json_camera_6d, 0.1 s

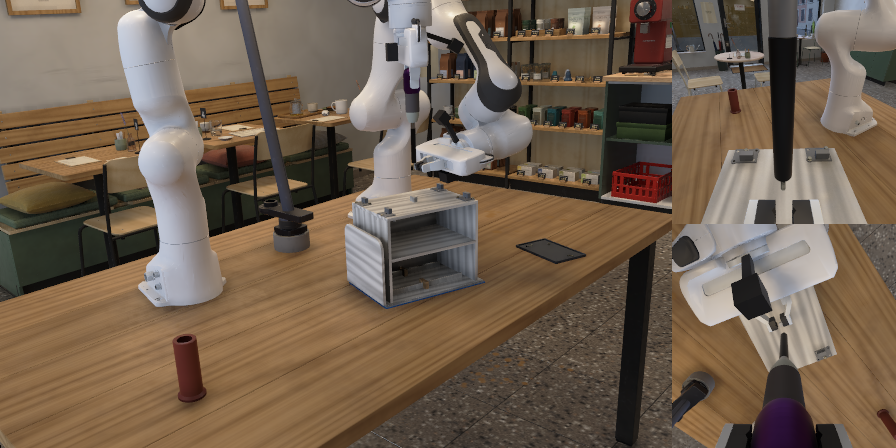R 161 -301 1360, 7 95 30, 5 29 -95, 36. L 193 -127 1425, -89 32 -32, -41 -25 88, 9. Camera 1343, -6 -95 -30
{"right": {"position": [0.161, -0.301, 1.360], "rotation": [0.997, -0.079, 0.023, 0.046, 0.295, -0.954], "gripper": 0.036}, "left": {"position": [0.193, -0.127, 1.425], "rotation": [-0.205, -0.913, -0.353, -0.406, -0.249, 0.879], "gripper": 0.009}}

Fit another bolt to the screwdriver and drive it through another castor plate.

{"right": {"position": [0.168, -0.306, 1.366], "rotation": [0.997, -0.079, 0.024, 0.046, 0.295, -0.954], "gripper": 0.027}, "left": {"position": [0.233, -0.135, 1.441], "rotation": [-0.205, -0.913, -0.353, -0.406, -0.249, 0.880], "gripper": 0.010}}
